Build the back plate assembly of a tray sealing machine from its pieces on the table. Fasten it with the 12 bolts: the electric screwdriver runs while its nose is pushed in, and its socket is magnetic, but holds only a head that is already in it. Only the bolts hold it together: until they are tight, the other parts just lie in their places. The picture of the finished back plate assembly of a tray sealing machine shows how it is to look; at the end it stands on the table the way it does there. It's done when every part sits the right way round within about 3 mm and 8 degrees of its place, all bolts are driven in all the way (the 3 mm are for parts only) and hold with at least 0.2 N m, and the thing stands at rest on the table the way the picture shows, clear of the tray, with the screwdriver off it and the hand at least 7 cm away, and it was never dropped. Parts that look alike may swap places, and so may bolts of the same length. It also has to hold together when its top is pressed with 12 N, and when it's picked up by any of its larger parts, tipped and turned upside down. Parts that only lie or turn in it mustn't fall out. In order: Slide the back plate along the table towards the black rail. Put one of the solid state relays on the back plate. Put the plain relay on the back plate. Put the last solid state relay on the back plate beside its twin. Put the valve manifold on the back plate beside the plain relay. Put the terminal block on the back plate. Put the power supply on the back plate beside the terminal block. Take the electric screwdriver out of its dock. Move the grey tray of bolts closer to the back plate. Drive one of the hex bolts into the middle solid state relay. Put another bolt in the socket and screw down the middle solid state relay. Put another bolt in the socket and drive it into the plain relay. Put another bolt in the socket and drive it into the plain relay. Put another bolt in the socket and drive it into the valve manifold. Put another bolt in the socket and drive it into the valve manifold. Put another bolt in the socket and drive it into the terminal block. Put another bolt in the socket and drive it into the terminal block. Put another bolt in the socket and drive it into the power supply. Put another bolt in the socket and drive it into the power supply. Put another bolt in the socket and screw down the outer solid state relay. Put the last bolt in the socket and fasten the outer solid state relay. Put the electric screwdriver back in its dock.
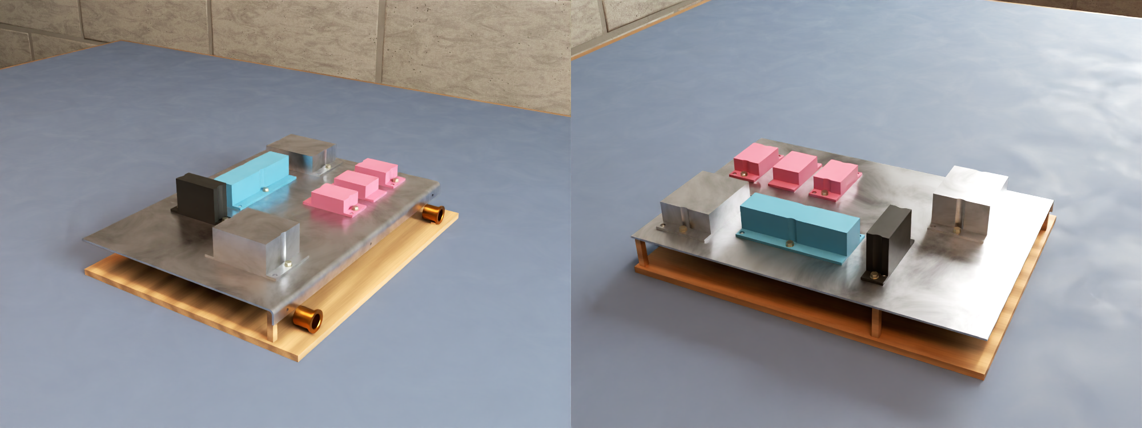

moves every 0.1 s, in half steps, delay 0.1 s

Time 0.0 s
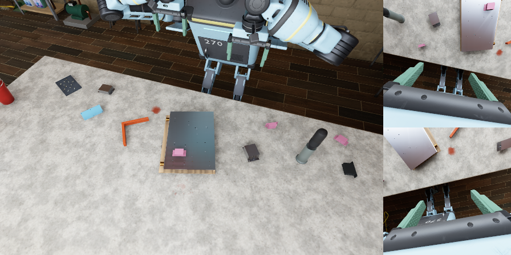C553 R476624467500600500406500535110e413606490 L546626417500600500406500535110e614607407

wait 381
B500502500
B500505500
B500511500
B499517500
B499522500
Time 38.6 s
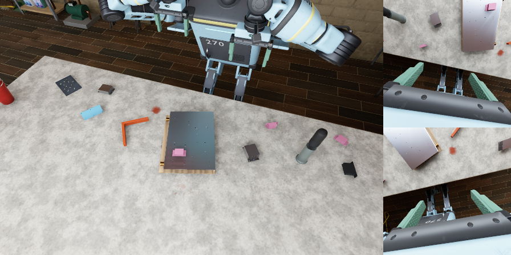C553 R479624466500600500406500535110e415606489 L549626416500600500406500535110e616607407

B499525500
B500529500
B500532500
B499534500
B499535500
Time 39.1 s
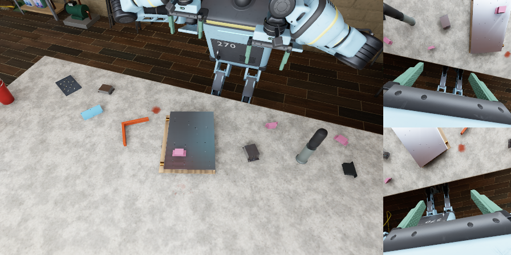C553 R494624460500600500406500535110e429606484 L564626411500600500406500535110e630607402

B499535500
B499535500
B499534500
B499532500
B499528500
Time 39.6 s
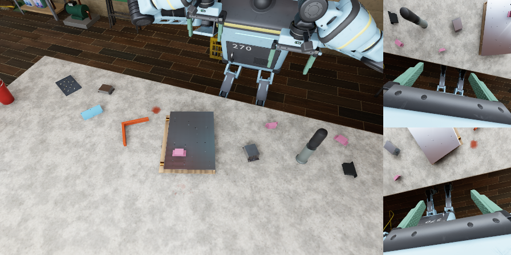C553 R513624454500600500406500535110e447606478 L582626405500600500406500535110e648607396

B499524500
B500520500
B500515500
B500510500
B500505500
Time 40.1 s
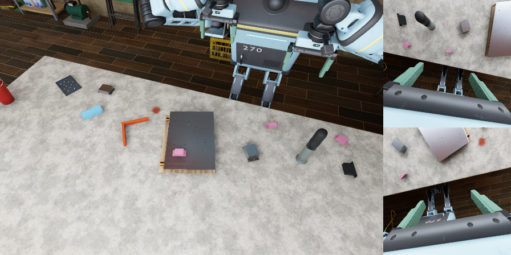C553 R524624450500600500406500535110e459606474 L593626401500600500406500535110e660607391

hold
hold
hold
hold
hold
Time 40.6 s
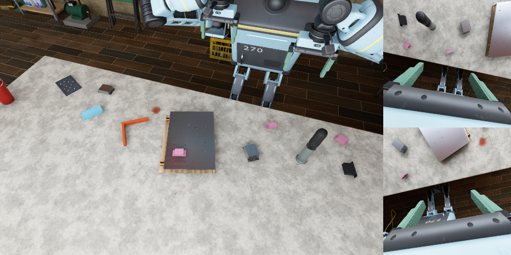C553 R524624450500600500406500535110e460606473 L593626401500600500406500535110e661607391

hold
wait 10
R500500500500500500460
R497506495500500500460
R491512485498498499460e494502509
R486522474496496501472e489500520
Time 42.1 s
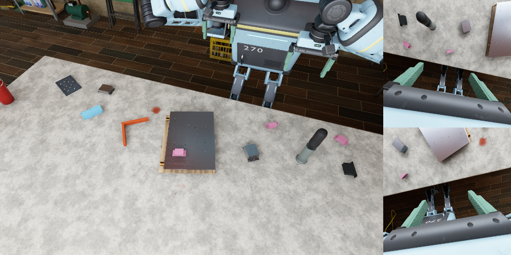C553 R524625450500600500406500535090e460606473 L593626401500600500406500535110e661607391

R479534463493496502500e487500527
R474544452491494502500e484500531
R468550440490494499500e485496533
R466556435489492501500e486510523
R464558434489492501500
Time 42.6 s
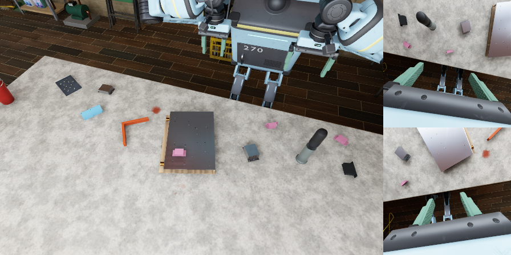C553 R518635438500600494405502531062e456606480 L593626401500600500406500535110e661607391

R462556432489492501500
R465554431487492501500
R467556431487492501500e493532496
R466558433489494501500
R466556435489494501500
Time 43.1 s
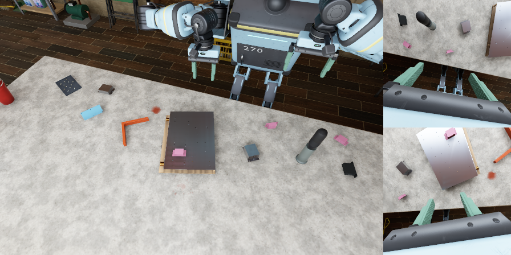C553 R508650420500599484403503523062e454615480 L593626401500600500406500535110e661607391

R464558434489492503500
R464554433487492503500
R466556433489494503500
R466558433489494503500
R466558433489492503500
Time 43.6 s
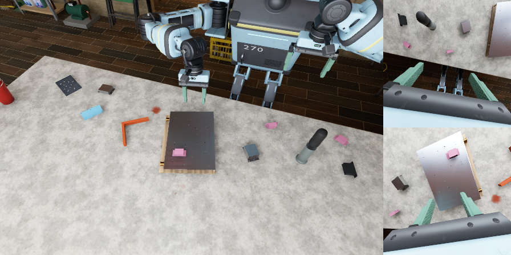C553 R498665402499597474401503516062e454624477 L593626401500600500406500535110e662607391

R466556433489492501500
R470554434489494501500
R472554435487494503500
R470554434487492503500
R471550438489492503500
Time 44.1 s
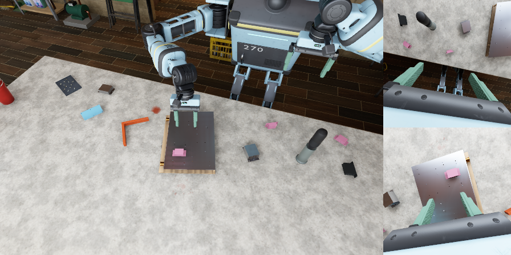C553 R489681383498594465400502509062e456633472 L593626401500600500406500535110e662607391

R473544445491494502500
R480534458493496502500e511514480
R487524472
R493512486
R499502496498500499500
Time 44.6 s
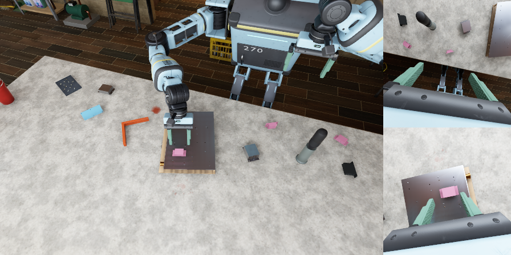C553 R482692371498591459400500504062e460639467 L593627401500600500406500535110e661607391

hold
R500500500
hold
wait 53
R500502500500500500487
R499508498
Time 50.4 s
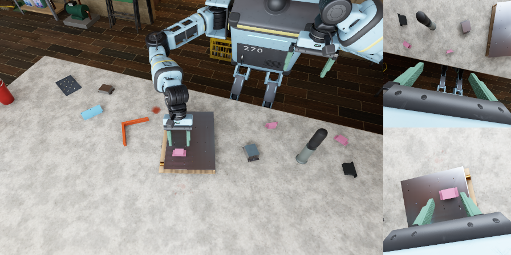C553 R482692370499591458400500504062e460639466 L593626401500600500406500535110e661607391

R497514497
R497522495
R498528493
R498530491
R498526491
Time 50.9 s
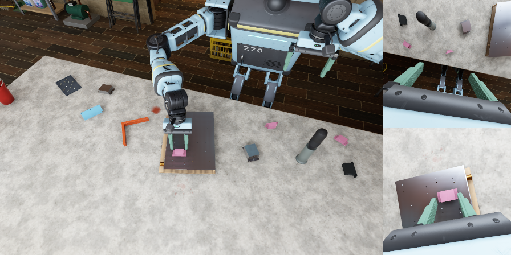C553 R481698369499591458400500504049e461641466 L593626401500600500406500535110e661607391

R498520493
R497514495
R499508496
hold
hold
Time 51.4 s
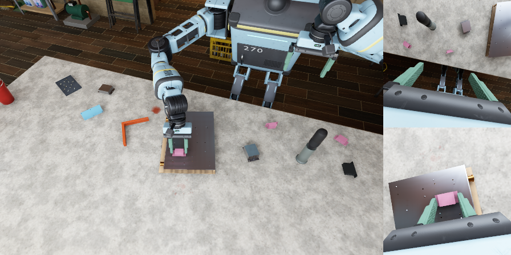C553 R481702367499591458400500504049e462644464 L593626401500600500406500535110e661607391

R500500500500502500460
R500500500500502500460
R500500500500500500460
R500500500500500500490
R500500500500500500490
R500500500500500500490
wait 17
R499500502
R501500504
R503500511
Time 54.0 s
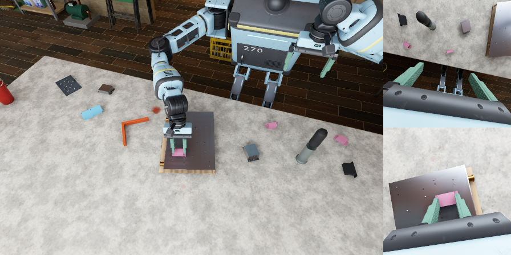C553 R481702367498591458400500504037e462644464 L593626401500600500406500535110e661607391

R507502519
R510502525
R511502530e487494519
R512502532
R513500537
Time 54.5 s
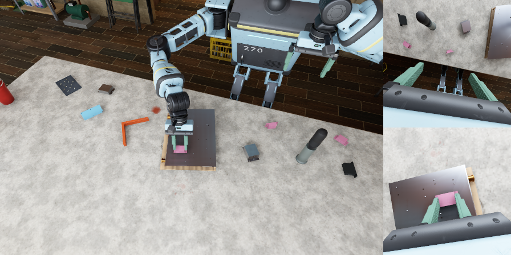C553 R483702372498591458400500505037e460643468 L593626401500600500406500535110e661607391

R514500539
R514500539
R517502538
R518504540
R518504542
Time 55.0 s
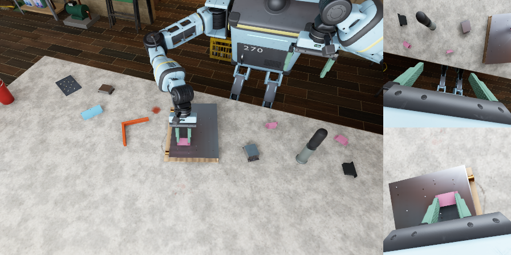C553 R486702381497590457400500505037e456643474 L593626400500600500406500535110e661607391

R517504538
R512504532e492494516
R511502530
R510502525
R507502519
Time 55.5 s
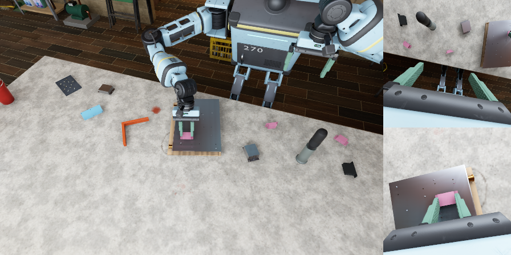C553 R489702389498590457400500505037e453643480 L593626400500600500406500535110e661607391

hold
hold
hold
hold
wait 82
R501502502502498501514 L500504500500496500460
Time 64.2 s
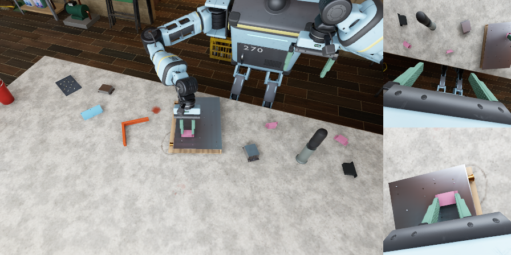C553 R490702391498590457400500505037e453643481 L593626401500600500406500535110e661607391

R501502502502498501512 L499516502500488500460e513490506
R501500502 L499532502500474500460e526480513
R499492502 L499550504500458500460e533472517
R499482504 L497570505500442500466e529480514
R500470506 L496584507499430502500
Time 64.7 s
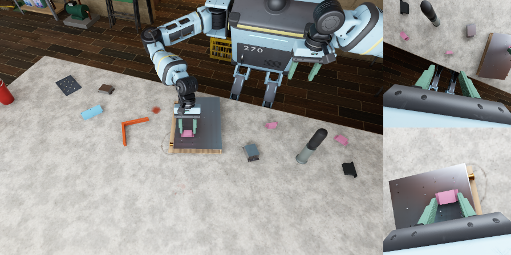C553 R490701392498591458400500504049e452643481 L593635401500600500401500510052e666603393

R501466511504500499500 L496594509500426500500e511520497
R502454509509500498500e499474496 L494594507500424500500
R501454511519500499500 L495592503499422502500
R500454508531500500500 L497592503499422502500e500544485
R499462510540500498500 L497596505502422501500
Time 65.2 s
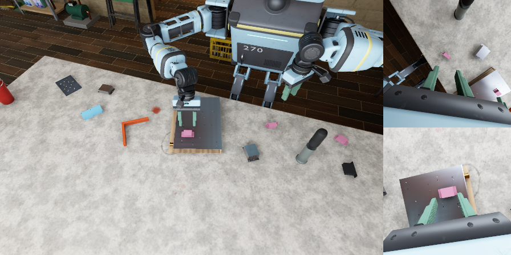C553 R490690395499595468400500504049e452637480 L592661403500600499419500442039e668607393

R500466508540500498500 L493592504500422500500
R499476510535500499500 L494590507500422500500
R500484506525500498500 L496590507499422502500e490534491
R501490504515500500500 L497588503499426502500
L495578503500434500500
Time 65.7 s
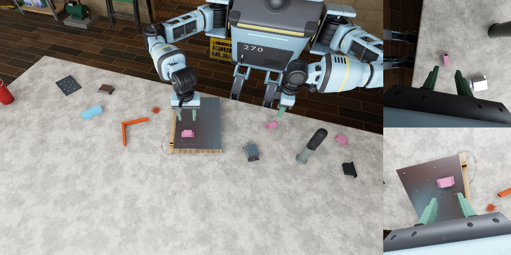C553 R491682397500600498400500504049e458631469 L590687404500600500479500402039e665619389

L497564505500448500500
L497544503498464499500
L498526501500478500500
hold
L500502500
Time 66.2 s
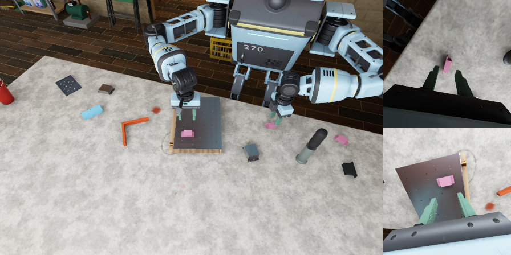C553 R490682397500600499400500504049e459630468 L590700405500600500516500401039e663627388

hold
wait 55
L500502500498500499494
L502506501
L502512501500502500500
L500520500500504500500
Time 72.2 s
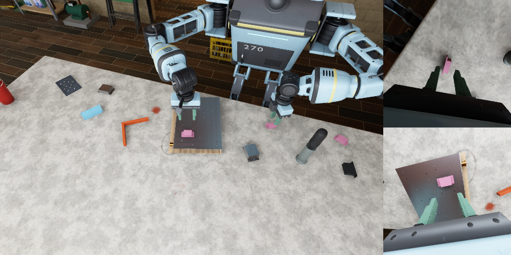C553 R490682397500600499400500504049e459630468 L590700405500600499516499401033e663628388

L498526501500504500500
L498526501500504500500
L499526502
L500524500
L500524500
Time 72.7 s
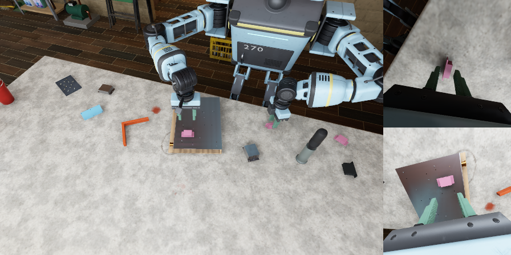C553 R490682397500600499400500504049e459630468 L589707405500600500513499401033e662631387

L500522500
L500516500
L500510500
L500506500
hold
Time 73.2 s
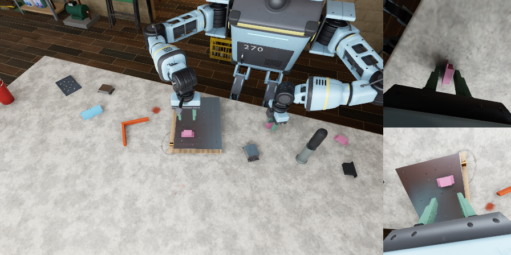C553 R490682397500600499400500504049e459630468 L590712405500600499513499401033e661635387

hold
L500500500500500500467
hold
hold
hold
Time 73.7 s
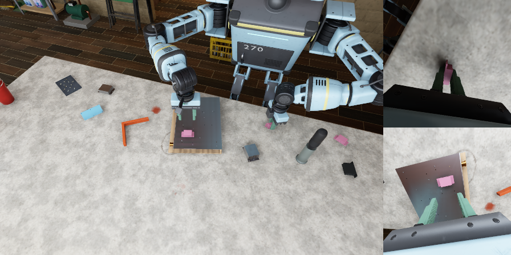C553 R490682397500600499400500504049e459630468 L590712405500600499513499401015e661635387

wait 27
R500500500500500500508
R504498499499498498500 L500496500
R513494497497492495500 L500490500
R525488498494482490500 L499478498
R540484498491470485500 L500464500
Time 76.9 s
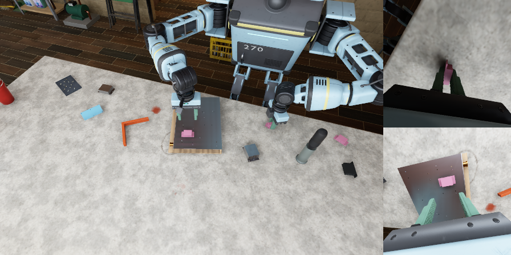C553 R491682397501600498400501502057e459630468 L590712405500600500513499401015e661634387

R550478499487462480500 L496454499501506502500e506468502
R559472497484456475500 L488446497500514506500
R563472496480454474500 L479446494501528511500
R565474497478452475500 L471454492502544517500
R565470497475454479500 L458460487502558523500
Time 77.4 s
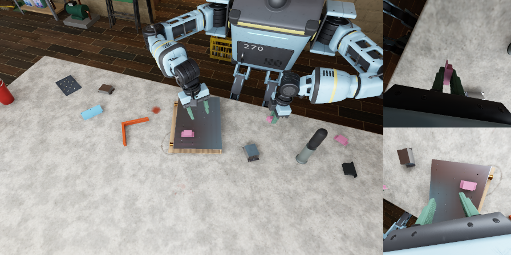C553 R506676396523597489409518464057e458632470 L587699405496600500501500400015e663627388

R566470499473456478500 L449468482499570527500
R566470499471456478500 L447472482496574530500
R565470497468456479500 L446472484493574533500e508508500
R566472495466458481500e501516498 L446470484488574536500
R564472494465462483500 L445466481484572537500
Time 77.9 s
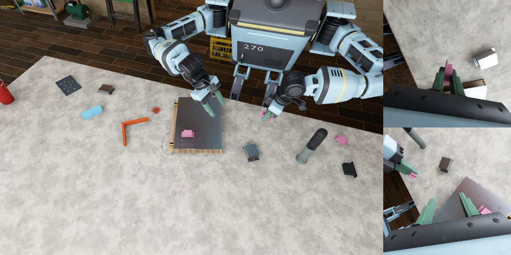C553 R524667396549585480437518424057e458637470 L574689400472596509442490419015e665628388

R559474495467468485500 L445466479480570538500
R553492495474474487500 L447470482478568538500
R543504493482482491500 L447470482473566540500
R536516491489490493500 L449470482470564542500
R529520491 L455472484471558540500e490522499
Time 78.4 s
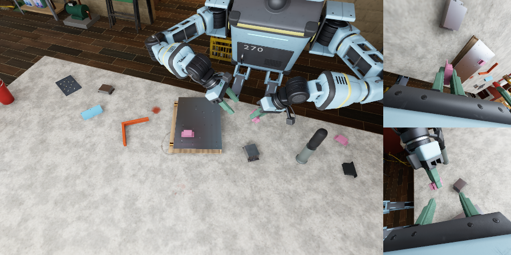C553 R540663394565572475463501407057e460643468 L559680395448584517415453476015e664634388

R525520492 L458474487472550534500
R520516495500500500500 L468480489476538527500
R512512495 L479488494485524519500
R507508498 L488492497493514513500
hold
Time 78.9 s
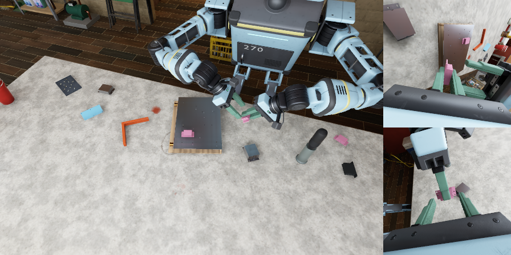C553 R546668392567570475465500406057e462646465 L549674392435572524432430522015e661639388

R500500500
hold
hold
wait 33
R500500500500500500492
R502502501
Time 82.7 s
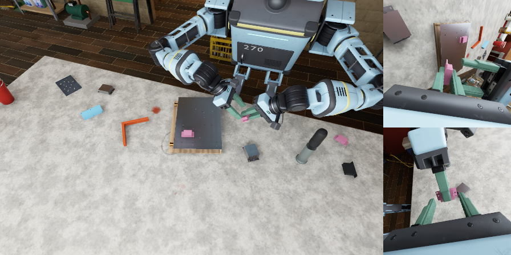C553 R546668392567570475465500406057e463646465 L548674392433570525434429524015e661640388

R504504499
R506506500501500502500
R509508498
R511510497
R511514497
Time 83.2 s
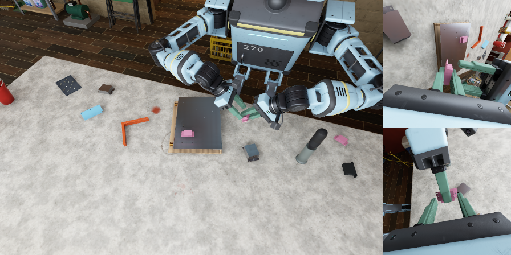C553 R547669392566571475465500406049e463646464 L548674392433570525434429524015e661640388

R511512497
R511510497
R507506496
R505504497
hold
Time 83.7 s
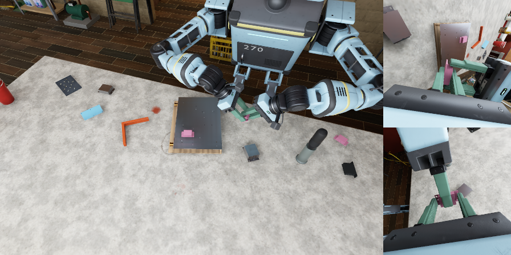C553 R550672391566571475465501406049e465648462 L548674392433570525434429524015e661640388

R500502500
R500500500500500500460
R500500500500500500460
R500500500500500500460
R500500500500500500490
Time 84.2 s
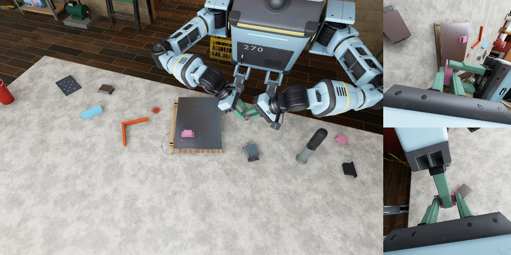C553 R551673391566571475465501406037e465648462 L548674392433570525434429524015e661640388

R500500500500500500490
R500500500500500500490
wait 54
L500500500498500499514
hold
hold
hold
L502498499
L507494498
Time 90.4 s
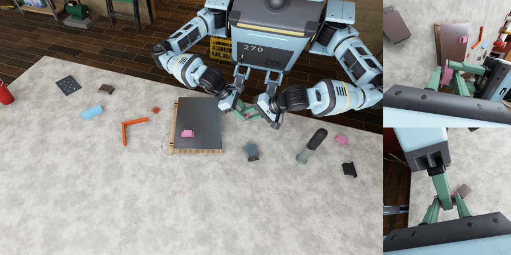C553 R551673391566571475465501406037e465648462 L548674392434571525434429525029e661640388

L514486495
L523474492502498501500
L530466489506496500500
R500498500499500498500 L532464490515488498500
R498496499499500496500 L525466492526478495500
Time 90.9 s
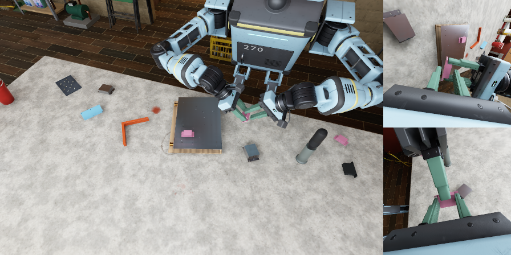C553 R551673391566571475465501406037e465648462 L553669390433570525434429522029e666638389

R496496501498500493500e493500511 L514472495539466492500
R495494503496500491500 L504480499550456491500
R495492503495500488500 L498484501558450491500
R498490501493500486500 L496486501563448488500e510490503
R498490501494500484500 L496484501566448486500
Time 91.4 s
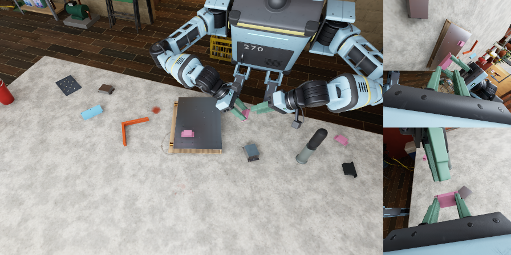C553 R550671391571565473465500406037e463649465 L556662389429564528430435470029e671636390

R496490501495500486500 L496484501565448488500
R496490501495500486500 L495486503568450487500
R496488501493500486500 L495484503570452487500
R496490501494500484500 L496486501570456485500e508488502
R496490501496500484500 L496486501570458485500
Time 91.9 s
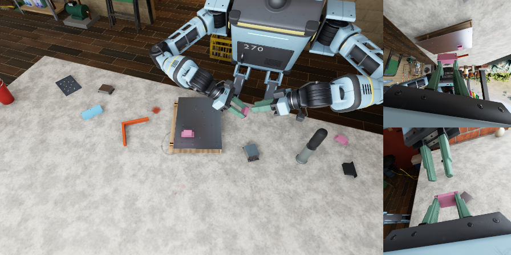C553 R549668392579553470465500406037e462654470 L555657390422555530455483413029e673633390

R494488500495500486500 L496486501572458486500
R493488502493500486500 L496486501572458486500
R495488503493500486500 L496484501573462484500
R495488503495500486500 L495484503574464485500e504486501
R495490503495500486500 L495486503576466485500
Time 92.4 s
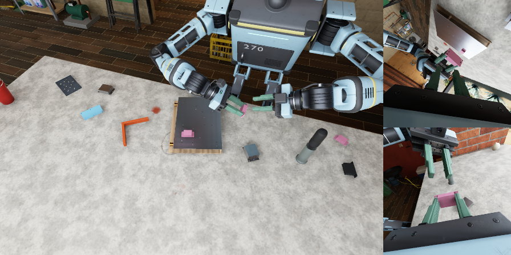C553 R547665392586540467465500406037e461659474 L554653390416544532493550414029e675631391

R496488501493500486500 L495484503577468483500
R496488501494500484500 L496486501577468483500
R495488503496500484500 L496486501577470483500
R495488503495500486500 L497486503577474483500
R493488502493500486500 L498486501577476483500
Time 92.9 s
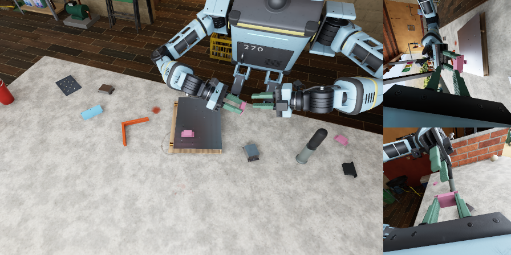C553 R546662393590526466465500407037e461665478 L553649390412533534524593473029e676628391

R494490500493500486500e503514511 L498486499579476482500
R496488501495500486500 L496484499579478482500
R495488503495500486500 L496484501579480482500
R495488503493500486500 L495486503579482482500e498488499
R496488501493500486500 L495486503579486484500
